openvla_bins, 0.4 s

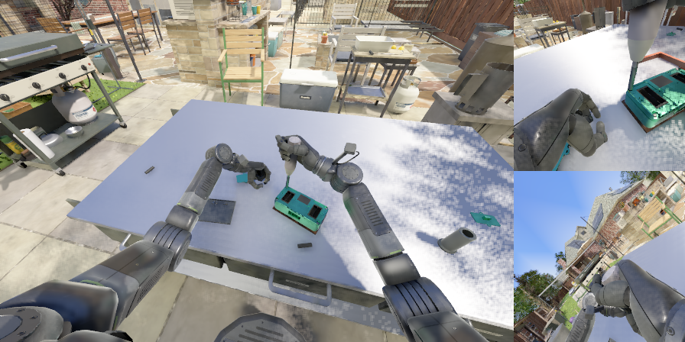R 46 -70 558, -100 2 -8, -6 -81 58, 0, tips 37 65 102, 20 35 72, 5 33 72, -8 28 69, -21 28 68. L 27 59 744, 37 85 38, -69 52 -50, 0, tips 18 -36 107, 18 -58 108, 6 -43 74, -10 -40 66, -21 -39 59. Base. Head 14 42. Camera 597, -1 -70 -71

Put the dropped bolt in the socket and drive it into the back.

128 130 130 128 128 128 0 128 128 128 128 128 128 128 128 128 128 128 128 128 128 128 128 128 128 128 128 128 0 128 128 128 128 128 128 128 128 128 128 128 128 128 128 128 128 128 128 128 128
